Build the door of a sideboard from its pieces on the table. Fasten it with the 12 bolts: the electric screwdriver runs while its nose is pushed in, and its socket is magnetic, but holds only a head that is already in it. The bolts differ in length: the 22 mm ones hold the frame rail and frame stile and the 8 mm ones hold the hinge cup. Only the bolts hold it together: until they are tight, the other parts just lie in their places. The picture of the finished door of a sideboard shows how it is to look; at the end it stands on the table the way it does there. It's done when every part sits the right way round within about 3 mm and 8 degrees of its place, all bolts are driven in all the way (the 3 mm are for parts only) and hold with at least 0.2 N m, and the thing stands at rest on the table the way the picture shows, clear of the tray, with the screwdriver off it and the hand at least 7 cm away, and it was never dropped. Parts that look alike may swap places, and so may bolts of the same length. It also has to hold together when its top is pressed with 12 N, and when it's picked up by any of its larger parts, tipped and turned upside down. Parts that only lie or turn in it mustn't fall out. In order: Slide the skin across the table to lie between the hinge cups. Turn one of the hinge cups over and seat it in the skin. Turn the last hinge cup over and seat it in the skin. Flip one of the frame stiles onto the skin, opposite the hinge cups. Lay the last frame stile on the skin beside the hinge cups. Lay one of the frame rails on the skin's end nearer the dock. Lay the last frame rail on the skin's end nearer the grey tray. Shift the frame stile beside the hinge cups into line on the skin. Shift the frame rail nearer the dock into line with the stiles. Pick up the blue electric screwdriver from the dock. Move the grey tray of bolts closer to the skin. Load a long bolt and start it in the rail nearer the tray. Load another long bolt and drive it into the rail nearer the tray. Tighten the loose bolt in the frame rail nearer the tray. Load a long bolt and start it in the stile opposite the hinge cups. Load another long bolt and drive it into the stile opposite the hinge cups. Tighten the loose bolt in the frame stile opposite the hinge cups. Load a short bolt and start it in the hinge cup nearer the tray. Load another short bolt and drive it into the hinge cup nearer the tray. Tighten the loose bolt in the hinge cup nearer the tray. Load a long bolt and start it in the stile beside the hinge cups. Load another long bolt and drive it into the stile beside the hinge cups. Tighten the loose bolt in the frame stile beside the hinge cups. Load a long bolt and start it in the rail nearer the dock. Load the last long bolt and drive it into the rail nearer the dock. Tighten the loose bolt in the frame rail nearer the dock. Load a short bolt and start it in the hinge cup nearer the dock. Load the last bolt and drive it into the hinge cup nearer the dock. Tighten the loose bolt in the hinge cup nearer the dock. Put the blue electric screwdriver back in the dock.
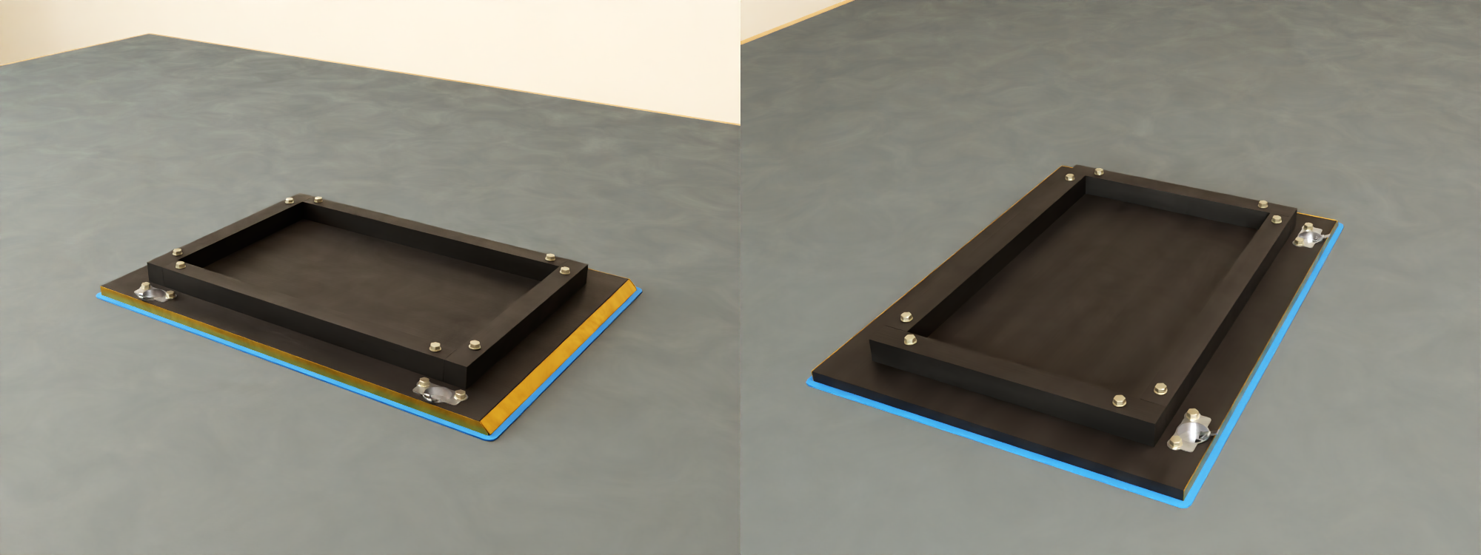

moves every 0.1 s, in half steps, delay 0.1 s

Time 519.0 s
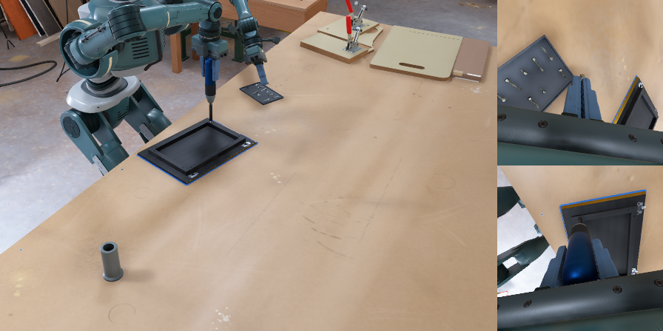C535 R473702656499600499578500438035e424637600 L518731703529574440471447421002e483677808

R500510500 L492492479482526480500
L490490479482526480500
L490490481482528482500
L490492481482526482500
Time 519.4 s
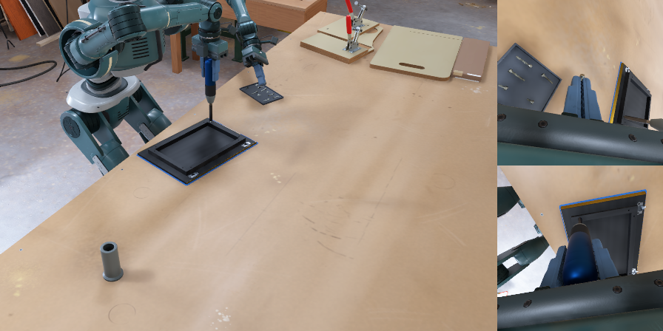C535 R473702656499600499578500438035e424637600 L515729698525561425448443436002e480679810

L490492481482526482500
L488492481482526482500
L490492483482524482500
R500506498 L490494485486522483500
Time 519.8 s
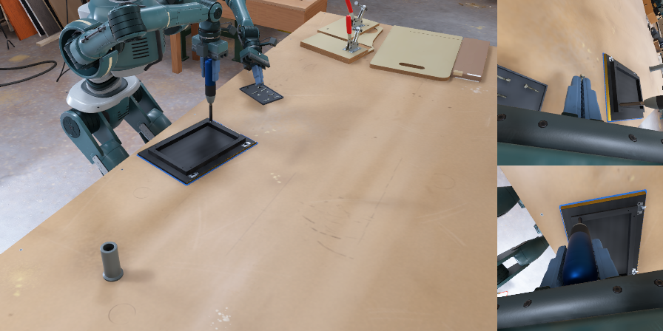C535 R473702656499600499578500438035e424637600 L513727694517548414430444455002e480680810

R500504498 L493494487488520485500
L490494485486520485500
R500502500 L488494481484520484500
R500500500 L486494477484522482500
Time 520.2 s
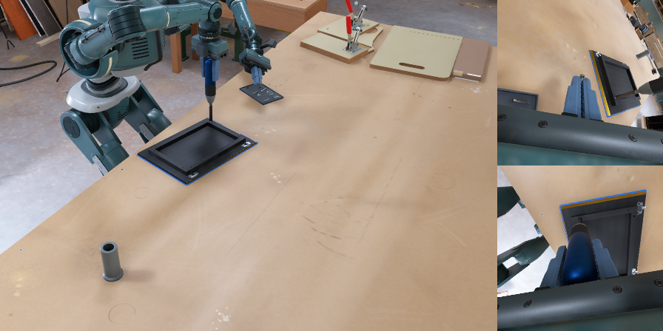C535 R473702655499600499578500438035e424637600 L511726691509537408419449472002e481682809

L483494472482524480500
L478494466482526480500
L476496464482526480500
L476498464482528480500
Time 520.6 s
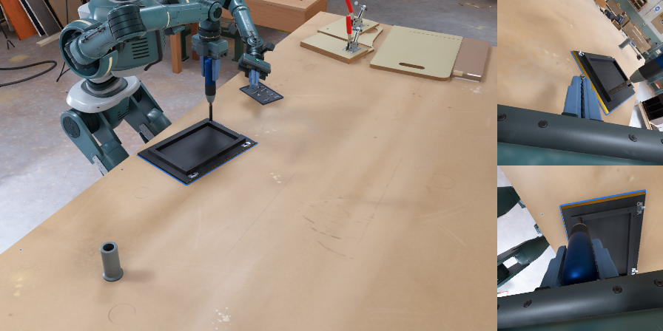C535 R473702655499600499578500438035e424637600 L506725685495525403409459494002e484689805

L474500466482528480500
L474498466482526480500
L474498466482526480500
L476500466482526480500
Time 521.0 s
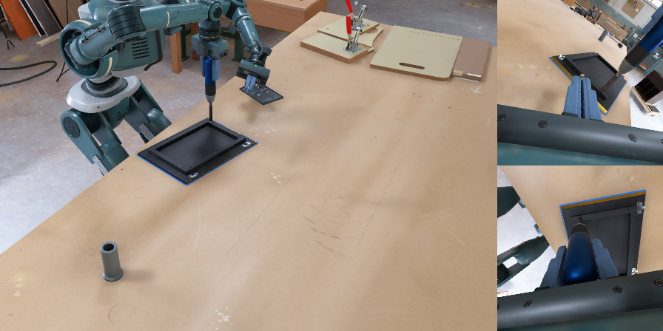C535 R472702655499600499578500438035e424637600 L501725677478513403405474518002e489697799

L476500466482526480500
L476500466482526482500
L477500470484526482500
L479500472484522482500
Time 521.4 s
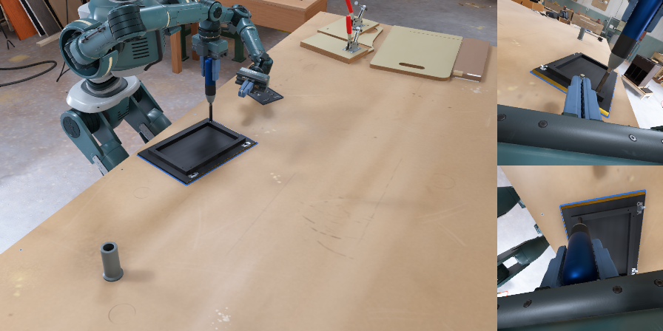C535 R473702655499600499578500438035e424637600 L496725670461505408408491538002e493705790

L484500480489516487500
L489500487493512493500
L495500494
L498500498498502498500
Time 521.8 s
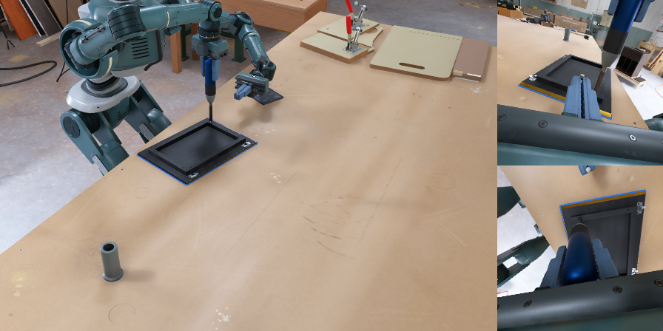C535 R473702655499600499578500438035e424637600 L493725667453502412412500547002e495707785

hold
hold
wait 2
L500502500500500500508
hold
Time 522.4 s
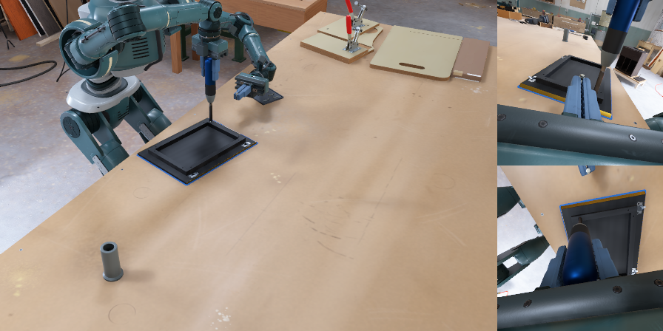C535 R472702655499600499578500438035e424637600 L493725667453502412412501547002e495708785

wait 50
R500502500
R500500500
R500494500
R500484500
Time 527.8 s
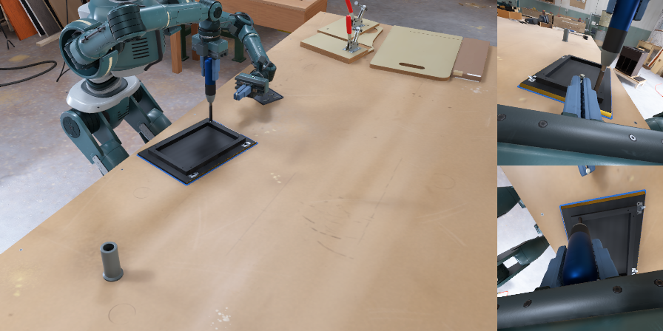C535 R472701655499600499578500438035e424637600 L493725667453502412412501547002e495708785

R504466504e493484509 L500498500
R513448509 L500498500
R524440516
R539436524
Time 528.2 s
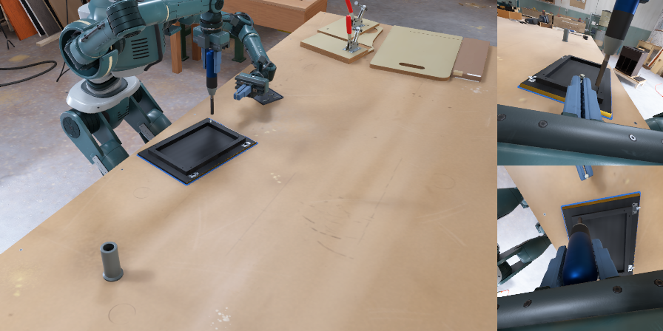C535 R475692657499600499578500438035e424634604 L493725667453502412412501547002e495708785

R553436531
R562442538
R560456540
R552474535
